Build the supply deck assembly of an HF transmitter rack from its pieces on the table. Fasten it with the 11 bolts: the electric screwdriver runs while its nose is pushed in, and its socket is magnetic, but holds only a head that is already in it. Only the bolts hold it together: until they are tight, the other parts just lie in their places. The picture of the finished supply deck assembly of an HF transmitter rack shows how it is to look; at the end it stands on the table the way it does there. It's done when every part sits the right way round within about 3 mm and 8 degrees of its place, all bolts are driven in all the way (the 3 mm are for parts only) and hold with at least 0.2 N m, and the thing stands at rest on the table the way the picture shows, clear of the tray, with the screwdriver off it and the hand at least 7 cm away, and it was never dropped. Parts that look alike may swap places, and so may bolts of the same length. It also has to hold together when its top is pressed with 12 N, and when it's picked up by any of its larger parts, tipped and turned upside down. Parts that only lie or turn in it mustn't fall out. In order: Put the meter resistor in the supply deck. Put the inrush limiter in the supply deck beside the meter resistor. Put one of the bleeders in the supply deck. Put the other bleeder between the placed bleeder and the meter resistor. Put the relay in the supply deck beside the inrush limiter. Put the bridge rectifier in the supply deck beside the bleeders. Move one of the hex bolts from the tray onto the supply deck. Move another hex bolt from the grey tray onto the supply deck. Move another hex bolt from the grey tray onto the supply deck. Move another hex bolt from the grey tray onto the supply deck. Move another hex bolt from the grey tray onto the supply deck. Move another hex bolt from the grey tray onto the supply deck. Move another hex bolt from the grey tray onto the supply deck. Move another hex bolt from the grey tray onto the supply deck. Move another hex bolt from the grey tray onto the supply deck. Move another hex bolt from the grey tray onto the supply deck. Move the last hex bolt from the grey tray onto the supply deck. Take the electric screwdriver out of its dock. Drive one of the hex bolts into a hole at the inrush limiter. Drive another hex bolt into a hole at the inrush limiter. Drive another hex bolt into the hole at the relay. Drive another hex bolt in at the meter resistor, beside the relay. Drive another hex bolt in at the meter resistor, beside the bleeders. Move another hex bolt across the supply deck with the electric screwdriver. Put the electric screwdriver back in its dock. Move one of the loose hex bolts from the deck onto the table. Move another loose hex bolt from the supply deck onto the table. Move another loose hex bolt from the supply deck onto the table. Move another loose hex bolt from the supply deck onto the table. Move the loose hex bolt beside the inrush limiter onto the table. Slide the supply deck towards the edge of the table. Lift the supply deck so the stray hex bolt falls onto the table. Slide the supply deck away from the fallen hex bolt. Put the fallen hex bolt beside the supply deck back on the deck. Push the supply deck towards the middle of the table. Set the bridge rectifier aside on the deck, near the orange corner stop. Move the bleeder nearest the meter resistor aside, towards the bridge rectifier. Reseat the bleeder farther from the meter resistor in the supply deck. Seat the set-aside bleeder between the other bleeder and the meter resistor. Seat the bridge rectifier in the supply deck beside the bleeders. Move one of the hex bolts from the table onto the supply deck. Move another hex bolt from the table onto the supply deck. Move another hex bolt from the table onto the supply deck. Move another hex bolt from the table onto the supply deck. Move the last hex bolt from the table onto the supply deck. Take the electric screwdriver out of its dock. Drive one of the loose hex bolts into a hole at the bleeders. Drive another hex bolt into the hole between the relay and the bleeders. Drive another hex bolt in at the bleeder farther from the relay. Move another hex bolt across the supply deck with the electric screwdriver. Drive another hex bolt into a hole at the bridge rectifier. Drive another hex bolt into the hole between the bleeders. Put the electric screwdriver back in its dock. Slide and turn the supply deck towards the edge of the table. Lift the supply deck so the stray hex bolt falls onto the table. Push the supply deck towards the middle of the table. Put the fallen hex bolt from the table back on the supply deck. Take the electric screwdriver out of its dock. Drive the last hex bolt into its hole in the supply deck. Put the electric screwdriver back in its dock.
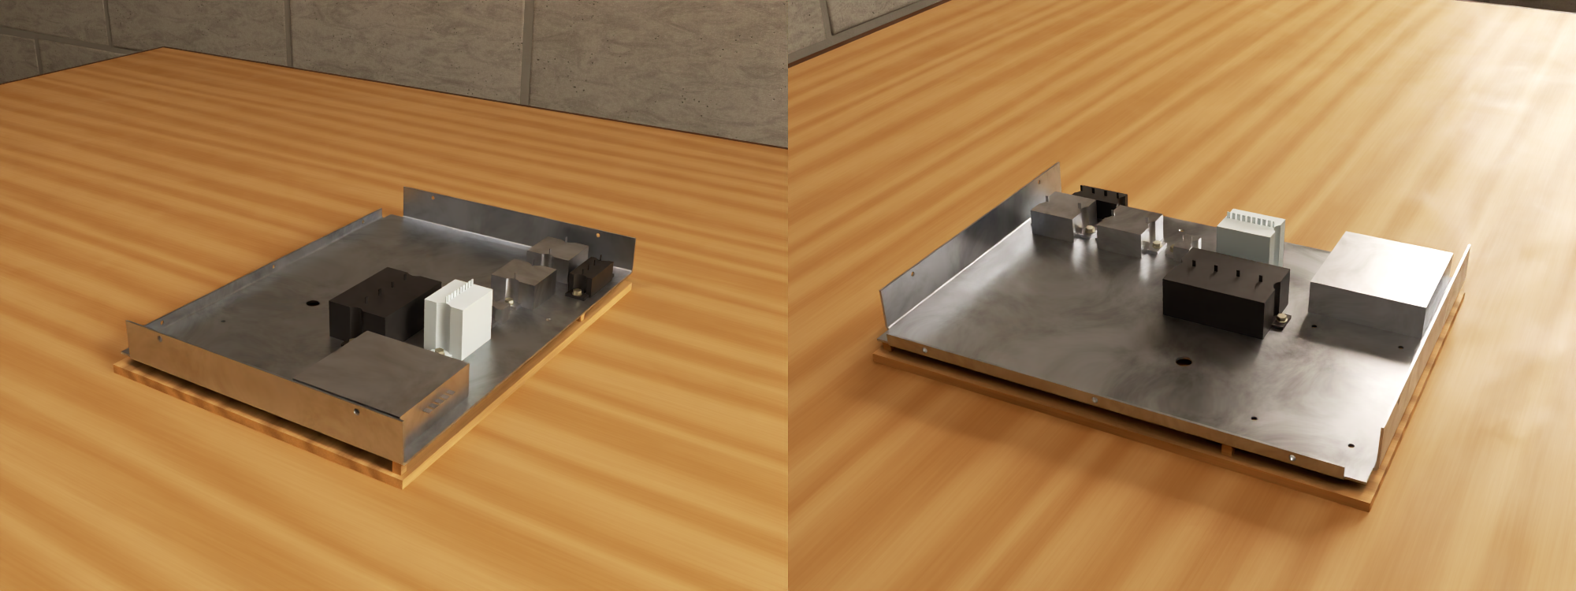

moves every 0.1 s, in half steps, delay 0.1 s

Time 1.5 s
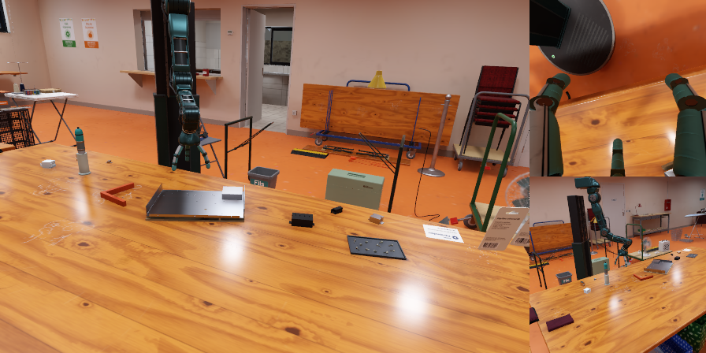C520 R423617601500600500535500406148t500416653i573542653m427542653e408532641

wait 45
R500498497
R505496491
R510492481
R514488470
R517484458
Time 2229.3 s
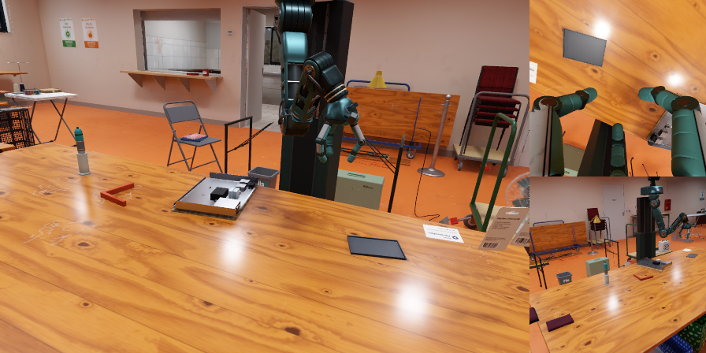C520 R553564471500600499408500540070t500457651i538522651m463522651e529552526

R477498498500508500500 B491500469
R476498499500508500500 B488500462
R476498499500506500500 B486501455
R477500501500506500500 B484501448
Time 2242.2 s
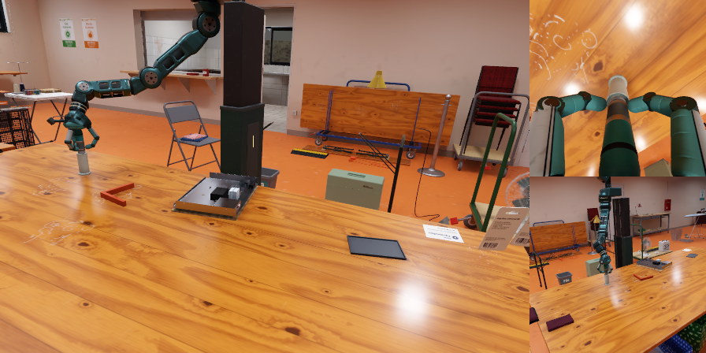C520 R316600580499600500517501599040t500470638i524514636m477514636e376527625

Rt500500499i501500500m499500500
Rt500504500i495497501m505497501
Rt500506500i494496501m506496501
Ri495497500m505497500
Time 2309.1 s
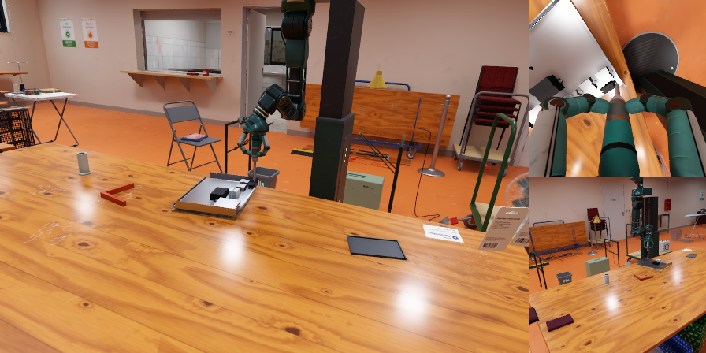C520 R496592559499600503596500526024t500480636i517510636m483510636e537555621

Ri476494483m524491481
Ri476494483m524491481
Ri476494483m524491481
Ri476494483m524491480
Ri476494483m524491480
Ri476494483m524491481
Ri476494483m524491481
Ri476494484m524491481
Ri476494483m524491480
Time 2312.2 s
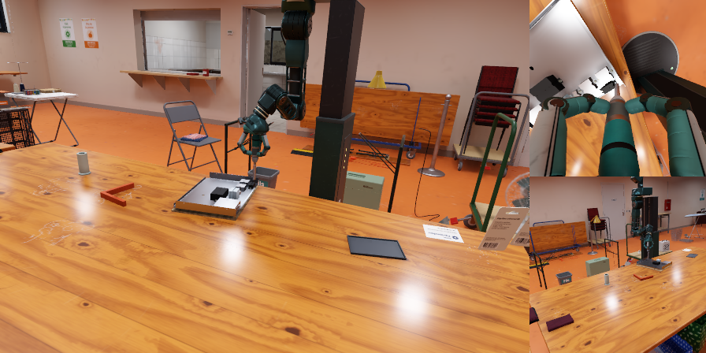C520 R496592559499600503596500526024t500480636i517510636m483510636e537555621

Ri476494484m524491481
Ri476494484m524491481
Ri476494483m524490480
R500506500i476494483m524490480
R497512500i476494484m524491481
R498510501i476494484m524491481
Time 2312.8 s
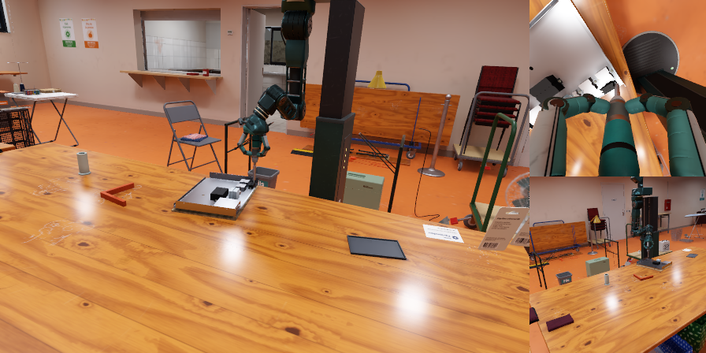C520 R496592559499600503596500526024t500480636i517510636m483510636e537555621

R500502500i476494484m524490481
Ri476494483m524490480
Ri476494484m524490481
Ri476494484m524491481
Ri476494484m524490481
Ri476494484m524490481
Ri476494484m524490481
Ri476494484m524490481
Ri476494484m524490481
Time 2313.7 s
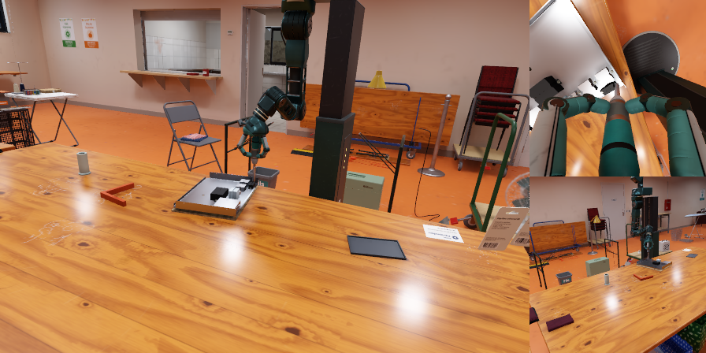C520 R496593559499600503596500526024t500480636i517510636m483510636e537554621

Ri476494484m524490481
Ri476494484m524490481
R499502498i476494484m524490481
Ri476494484m524490481
R499504498i476494484m524490481
R500504500i476494484m524490481
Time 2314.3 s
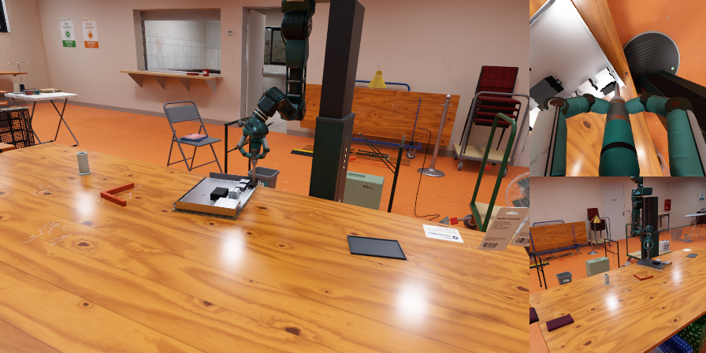C520 R496594559499600503596500526024t500480636i517510636m483510636e537554621

Ri476494484m524490481
Ri476494484m524491481
Ri476494484m524490481
Ri476494484m524490481
Ri476494484m524490481
Ri476494484m524490481
Ri476494484m524490481
Ri477494484m524490481
Ri477494484m524490481
Ri477494484m524490481
Rt500511493i477494484m524490481
Ri477494484m524490481
Ri477494484m524490481
R499500498i477494484m524490481
Ri477494484m524490481
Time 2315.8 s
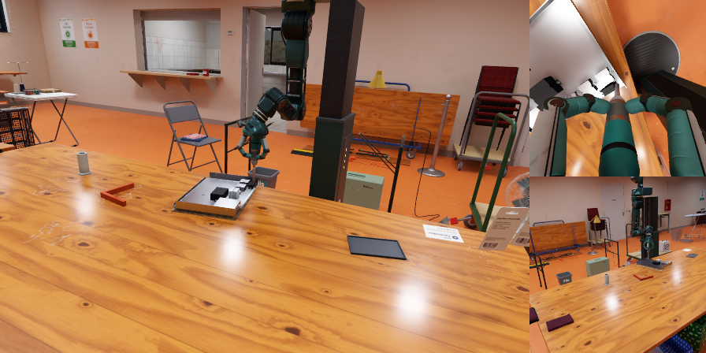C520 R496594559499600502596500526024t500480636i517510636m483510636e538554621

R500500497i477494484m524490481
R501502494i477494484m524490481
Ri477494484m524490481
R499502496i477494484m524490481
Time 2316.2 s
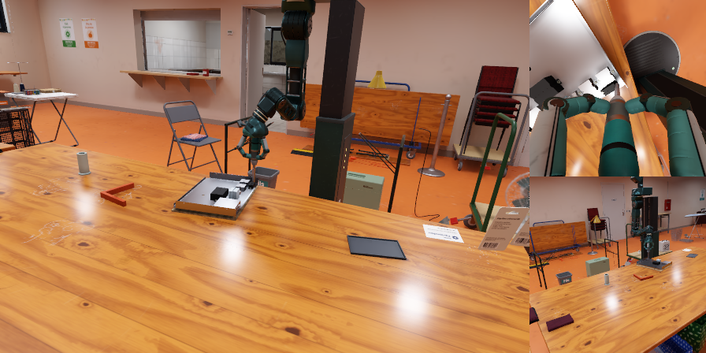C520 R496595558499600503596500526024t500480636i517510636m483510636e537555621

Ri477494484m524490481
R497498497i477494484m524490480
R500498497i477494484m524490480
Ri477494484m524490481
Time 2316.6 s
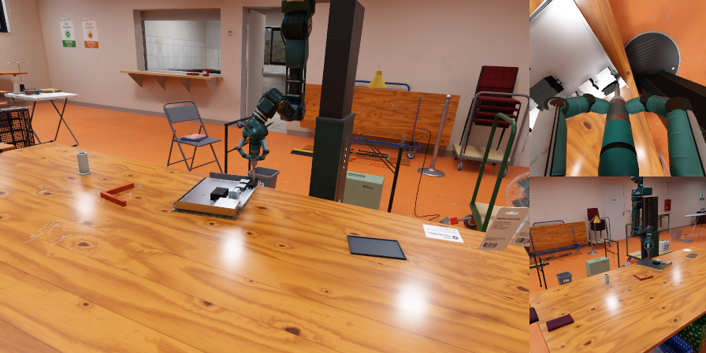C520 R495595558499600503596500526024t500480636i517510636m483510636e537555620

Ri477494484m524490480
Ri477494484m524490480
R500498500i477494484m524490480
Ri477494484m524490480
R501500502i477494484m524490480
Ri477494484m524490480
Ri477494484m524490481
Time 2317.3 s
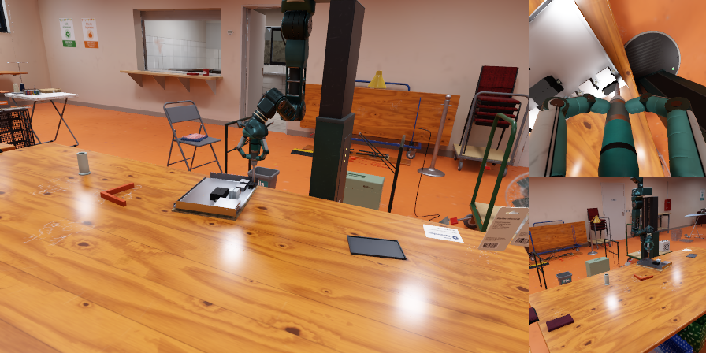C520 R495595558499600503596500526024t500480636i517510636m483510636e537555620

Ri477494484m524490481
Ri477494484m524490480
Ri477494484m524490480
Ri477494484m524490480
Ri477494484m524490480
Ri477494484m524490480
Ri477494484m524490480
Ri477494484m524490480
Ri477494484m524490480
Ri477494484m524490480
Ri477494484m524490480
Ri477494484m524490480
Ri477494484m524490480
Ri477494484m524490480
Ri477494484m524490480
Ri477494484m524490480
Ri477494484m524490480
Ri477494484m524490480
Ri477494484m524490480
Ri477494484m524490480
Ri477494484m524490480
Ri477494484m524490480
Ri477494484m524490480
Ri477494484m524490480
Ri477494484m524490480
Ri477494484m524490480
Ri477494484m524490480
Ri477494484m524490480
Ri477494484m524490480
Ri477494484m524490480
Ri477494484m524490480
Ri477494484m524490480
Rt500511492i477494484m524490480
Ri477494484m524490480
Ri477494484m524490480
Ri477494484m523490480
Ri477494484m523490480
Ri477494484m524490480
Ri477494484m524490480
R498500501i477494484m524490480
Ri477494484m523490480
R498502501i477494484m523490480
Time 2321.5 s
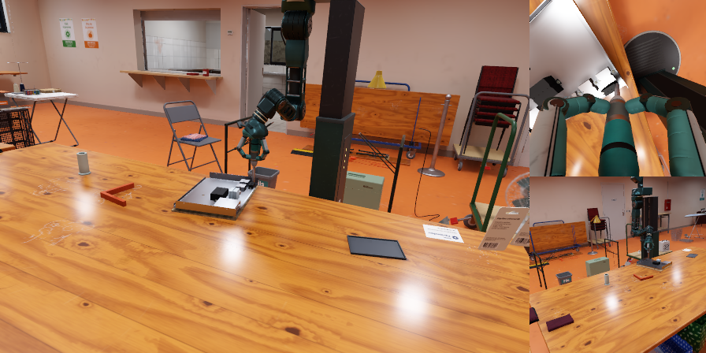C520 R495595558499600503596500526024t500480636i517510636m483510636e537555621

Ri477494484m523490480
Ri477494484m524490480
Ri477494484m523490480
Ri477494485m523490481
Ri477494484m523490480
Ri477494484m523490480
Ri477494484m523490480
Ri477494484m523490480
Ri477494484m523490480
Ri477494484m523490480
Ri477494484m523490480
Ri477494484m523490480
Ri477494484m523490480
R500500503i477494484m523490480
R499498506i477494484m523490480
R501500504i477494484m523490481
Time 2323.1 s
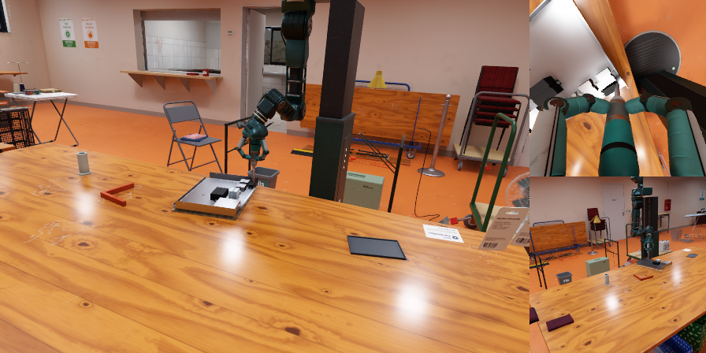C520 R495596558499600502596500526024t500480636i517510636m483510636e537555621

Ri477494484m523490481
R496500498500500500500i477494484m523490481
R495500494i477494485m523490481
R499502493i477494484m523490481
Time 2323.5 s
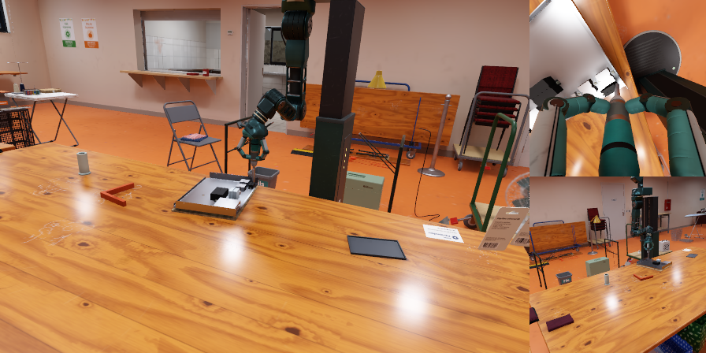C520 R495596559499600502596500526024t500480636i517510636m483510636e538554621

R503502495i477494484m523490480
R503502500i477494484m523490480
R498502504i477494484m523490480
R496502501i477494484m523490480
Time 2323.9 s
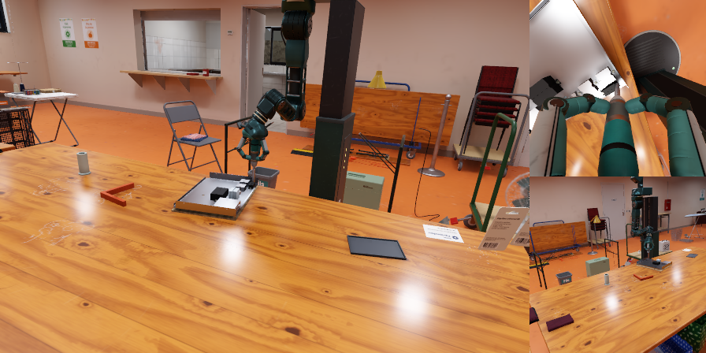C520 R495596558500600503596500526024t500480636i517510636m483510636e537555621

R496502498i477494485m522491482
R497502497i477494485m522491482
R500504497i477494484m523490481
R500504500i477494485m523490481
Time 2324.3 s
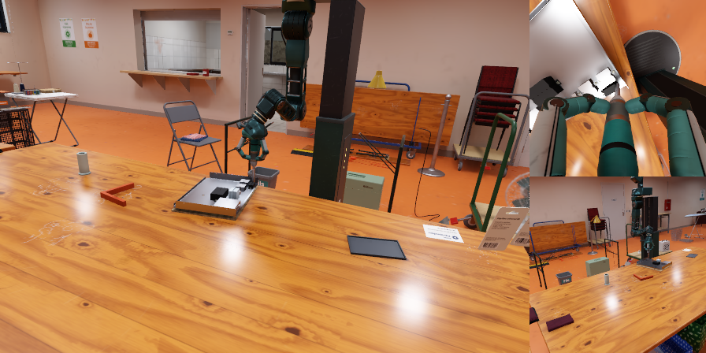C520 R495596558500600502596499526024t500480636i517510636m483510636e537555620

R498504501i477494485m523490481
R500506500i477494485m523490482
R500508500i477494485m522490482
R497508500i477494484m523490481
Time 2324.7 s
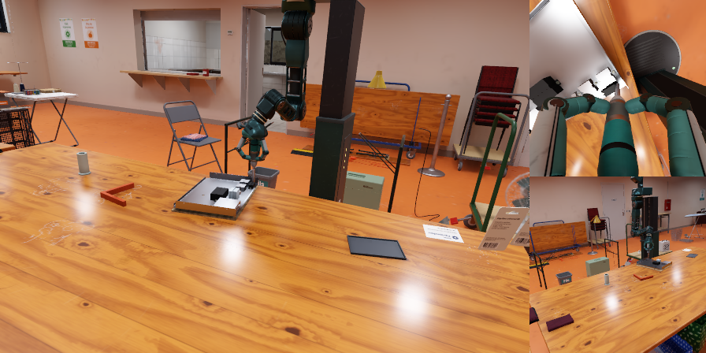C520 R495596558500600502596500526024t500480636i517510636m483510636e537555621

R497508500i477494485m523490481
R497508500i477494485m522490482
R499508498i477494485m522491482
R500508500i477494485m522490482
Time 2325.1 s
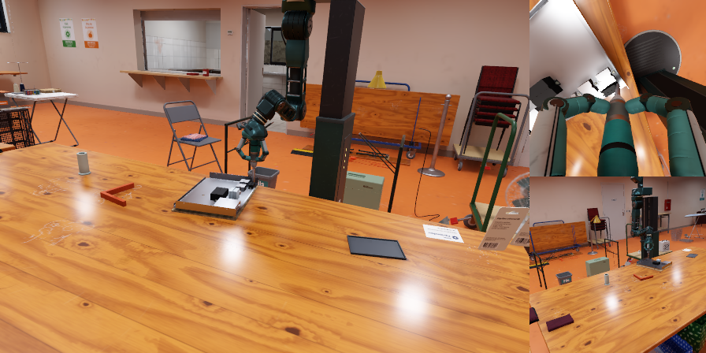C520 R495597558500600502596500526024t500480636i517510636m483510636e537555621

R503508500i477494485m523490481
R501508502i477494485m523490481
Ri477494485m522490482
Ri477494485m522491482
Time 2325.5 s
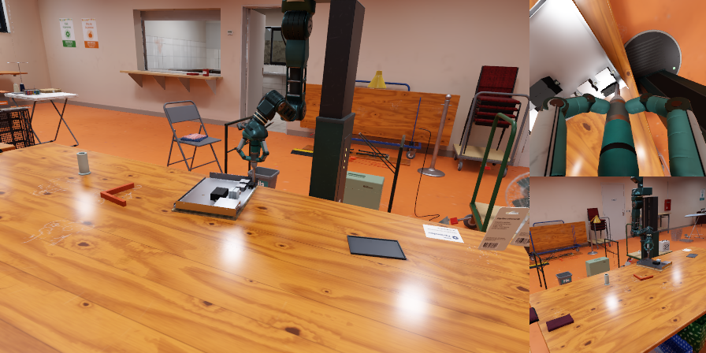C520 R495597558500600502596500526024t500479636i517510636m483510636e537555621

R497508503i477494485m522490482
Ri477494485m523490481
R497508500i477494485m522491482
R500508500i477494485m522491482
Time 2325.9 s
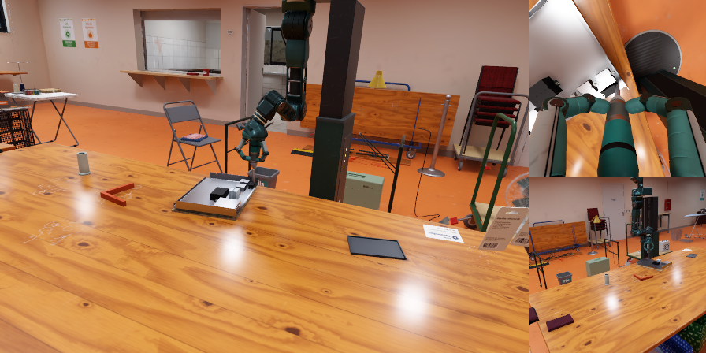C520 R495597558500600502596500526024t500479636i517510636m483510636e538554621

Ri477494485m522491482
Ri477494485m522490482
Ri477494485m522490482
Ri477494485m522490482
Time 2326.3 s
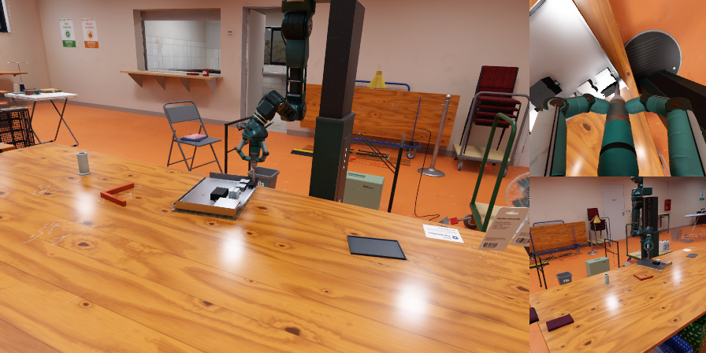C520 R495597558500600502596500526024t500479636i517510636m483510636e538554621

Ri477494485m522490482
Ri477494485m522490482
Ri477494485m522490482
R498502501i477494485m522490482
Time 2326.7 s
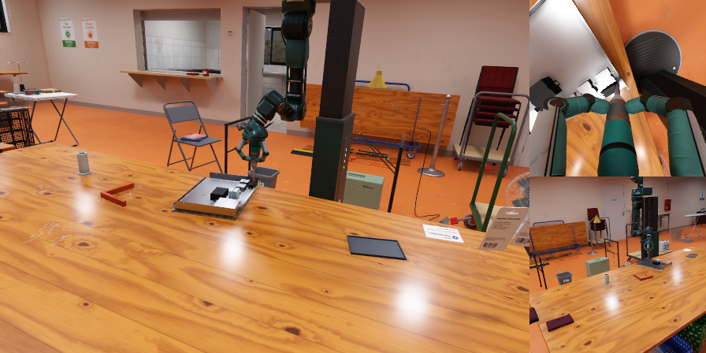C520 R495597558500600502596500526024t500479636i517510636m483510636e538554621

R498498501i477494485m522490482
R500498500i477494485m522490482
R500500500i477494485m522490482
Ri477494485m523490481
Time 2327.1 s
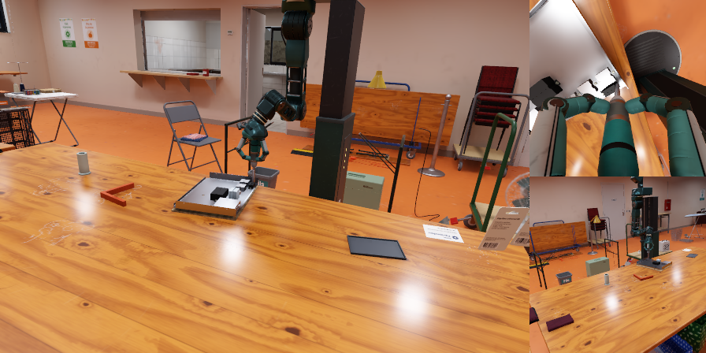C520 R495596558500600502596500526024t500479636i517510636m483510636e538555621

Ri477494485m523490481
Ri477494485m522490482
Ri477494485m522490482
Ri477494485m522490482
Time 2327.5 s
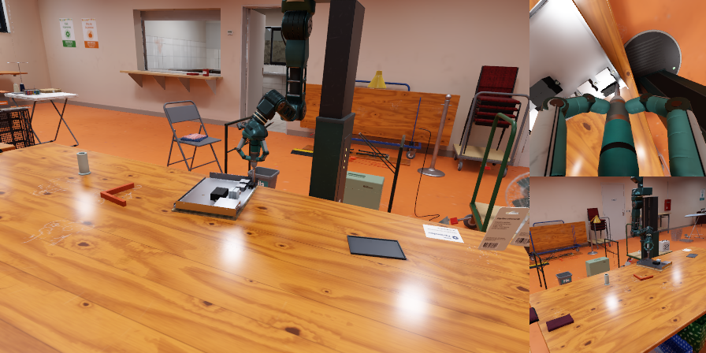C520 R495596558500600502596500526024t500479636i517510636m483510636e538555621

Ri477494485m523490481
Ri477494485m522490481
R500504503498500501500i477494485m522490482
R500508503i477494485m522490482
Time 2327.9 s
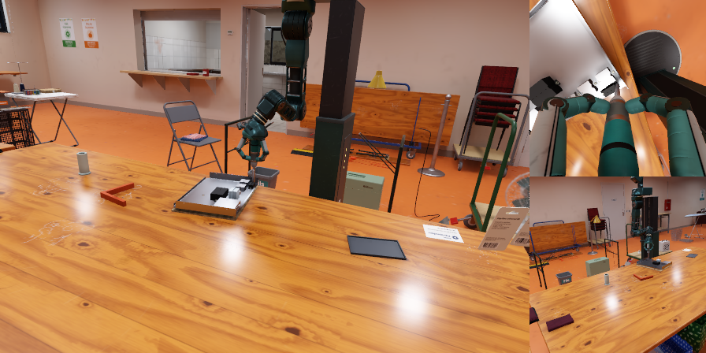C520 R495596558500600502596500526024t500479636i517510636m483510636e538554621

R500510503496500501500i477494485m522490482
R500510503i477494485m522490482
R500510503496500501500i477494485m522490482
R500510503i477494485m522490482
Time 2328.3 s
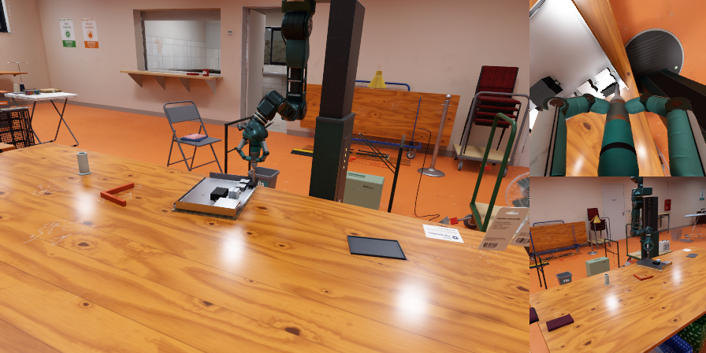C520 R495597559499600500596501526024t500479636i517510636m483510636e539554623

R500510503i477494485m522490482
R501510502496500501500i477494485m522490482
R500510503i477494485m522490482
R500512503i477494485m522490482
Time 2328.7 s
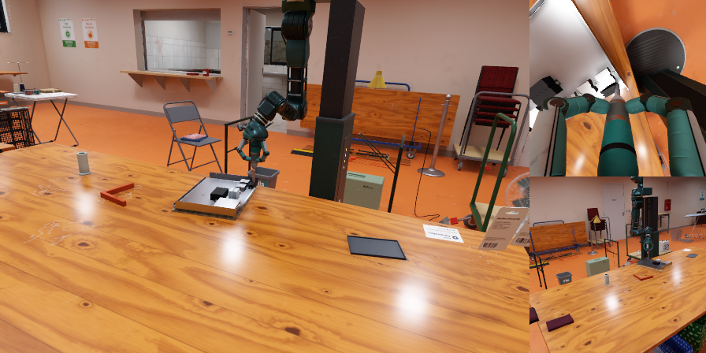C520 R496598559499600498596502527024t500479636i518510636m483510636e539554625

Ri477494485m522490482
R498512501i477494486m522490483
Ri478494486m522490483
R498512501498502501500i478494486m522490483
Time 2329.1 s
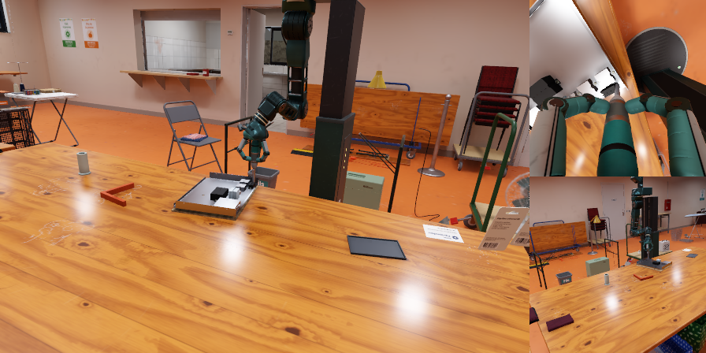C520 R496598560498600497596502527024t500479635i517510636m483510636e540553625

Ri478494486m522490483
Ri478494486m522490483
Ri478494486m522490483
Ri478494486m522490483
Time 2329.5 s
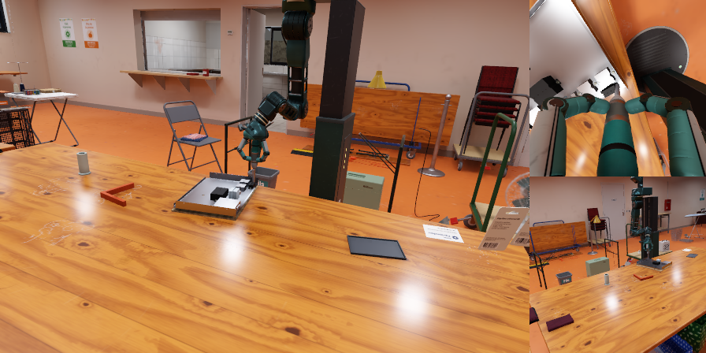C520 R496598560498600496596503526024t500479635i517510636m483510636e540553626

Ri478494486m522490483
R497510500i478494486m522490483
R497506500500500500500i478494486m522490483
R497502500i478494486m522490483
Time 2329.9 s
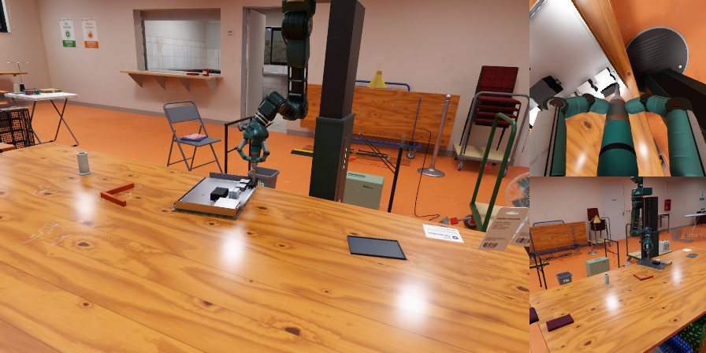C520 R496598560498600496596503526024t500479635i517510636m483510636e540553626

R499498498i478494485m522490482
R499498498i478494485m522490482
Ri478494485m522490481
Ri478494485m522490481
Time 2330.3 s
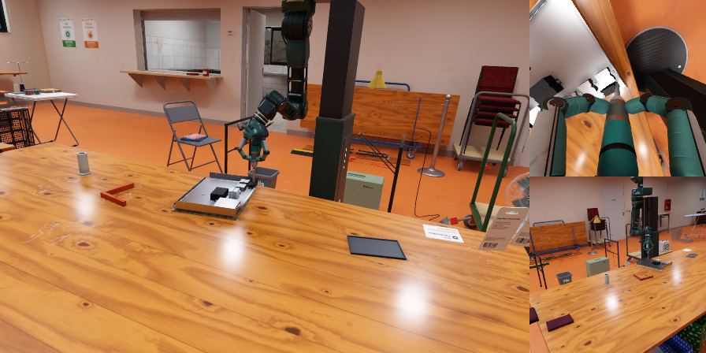C520 R496597560499600496596502527024t500479636i517510636m483510636e540553626

Ri478494485m522490481
Ri478494485m522490481
Ri478494485m522490481
Ri478494485m522490482
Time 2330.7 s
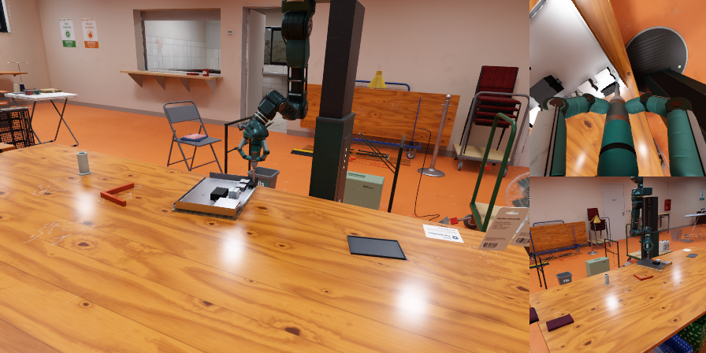C520 R496597560498600496596502527024t500479636i517510636m483510636e540553626

R497502500i478494485m522490482
R497498500i478494485m522490481
R497496500t500512492i478494485m522490482
R497496500i478494485m523490481
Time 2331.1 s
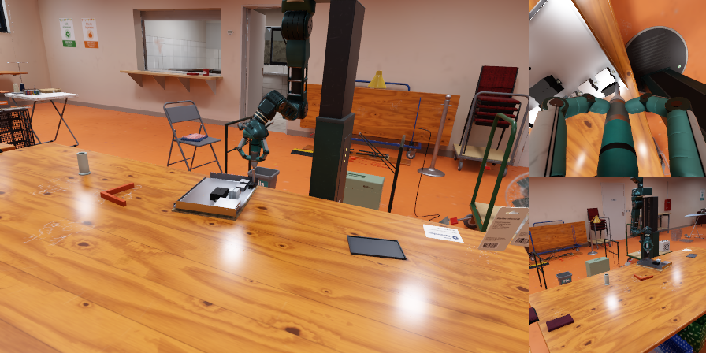C520 R496597560499600496596502527024t500479636i517510636m483510636e540553626

R497494500i478494485m523489481
Ri478494485m523489480
Ri478494485m523489480
R499494498i478494484m524489479
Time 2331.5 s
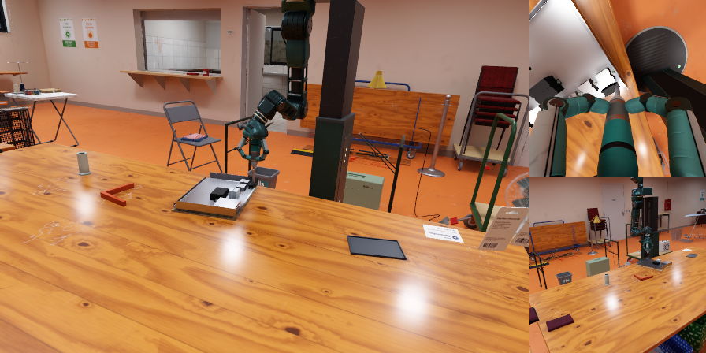C520 R495597560499600496596502526024t500479636i517510636m483510636e540553626

Ri478494484m524489479
Ri478494485m523489480
Ri478494485m523489480
R500500503498500501500i478494485m523489480
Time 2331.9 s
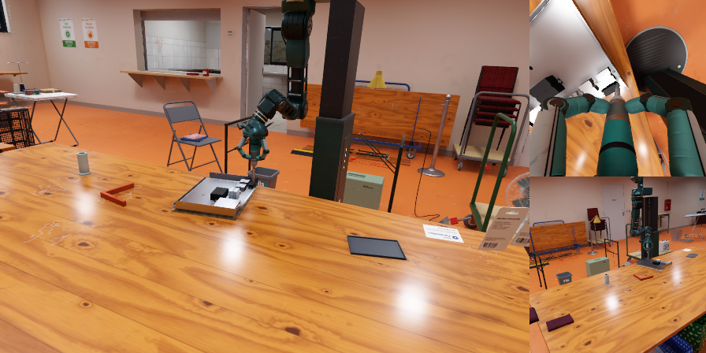C520 R495596560499600496596502526024t500479636i518510636m483510636e540553625

R501502507494500502500i478494485m523489480
R502502509491500502500i478494485m523489480
R501500507494500502500i478494485m523489480
R500498503i478494485m523489480
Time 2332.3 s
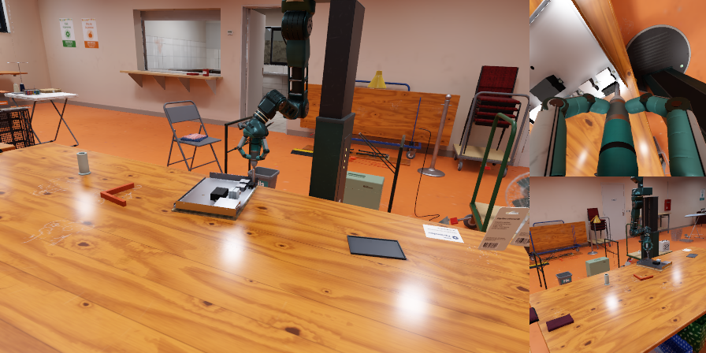C520 R496596561498600493596504526024t500479636i517510636m483510636e542553628

Ri478494485m523489480
R499498498i478494484m523489479
Ri478494485m523489480
Ri478494485m523489480
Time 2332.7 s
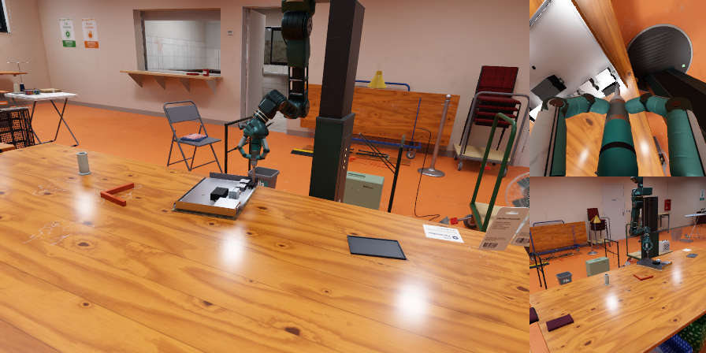C520 R495596561497600492596505526024t500479636i518510636m483510636e542553629

Ri478494485m523489480
Ri478494484m523489479
Ri478494485m523489480
Ri478494485m523489480
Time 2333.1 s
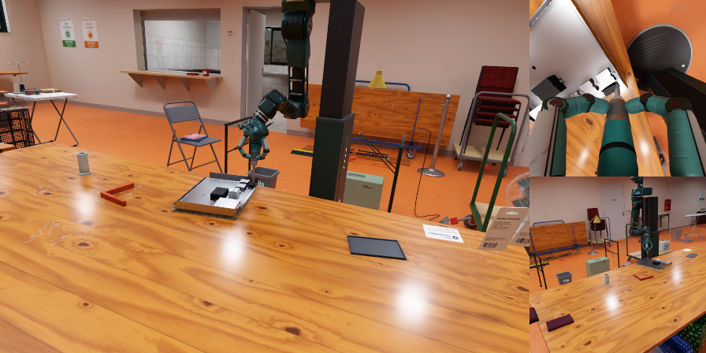C520 R495596561497600492596504526024t500479636i518510636m483510636e542553628

Ri478494485m523489480
Ri478494484m523489479
Ri478493484m523489479
Ri478493485m523489480
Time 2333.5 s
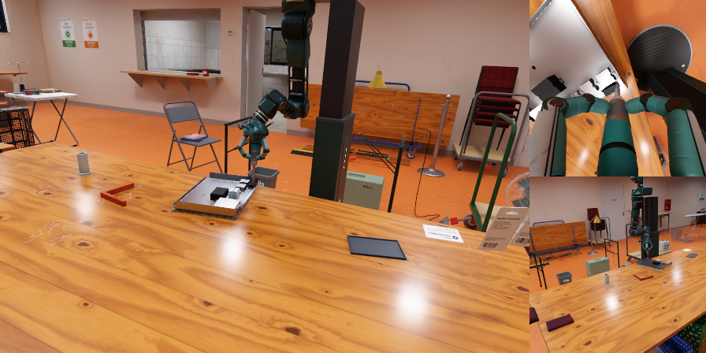C520 R495596561497600492596504526024t500479636i518510636m483510636e542553628

Ri478493485m523489480
Ri478493485m523489480
Ri478493484m523489479
Ri478493484m523489479
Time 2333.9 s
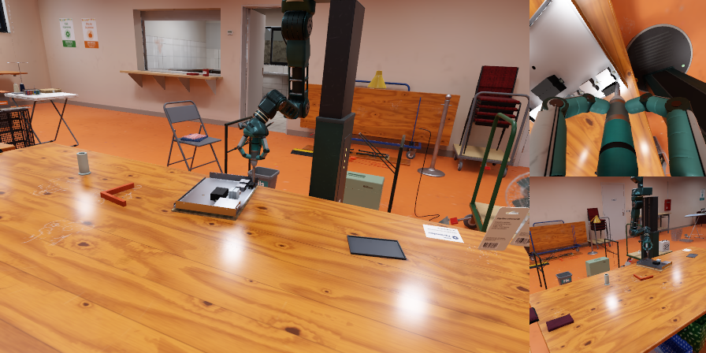C520 R495596561497600492596504526024t500479636i518510636m483510636e542553628

Ri478493485m523489480
Ri478493485m523489480
Ri478493485m523489480
Ri478493484m523489479
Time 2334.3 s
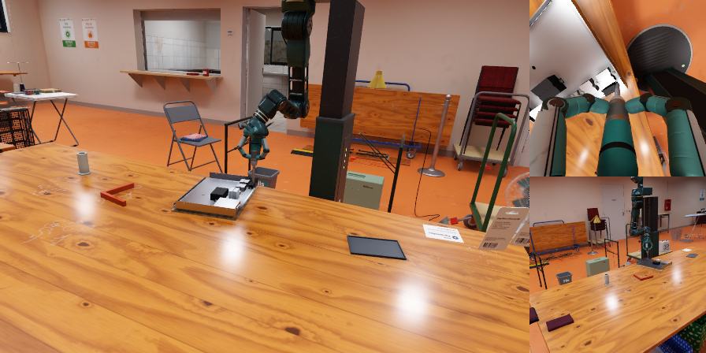C520 R495596561497600492596504526024t500479636i518510636m483510636e542553628

Ri478493484m523489479
Ri478493485m523489480
Ri478493485m523489480
Ri478493484m523489479
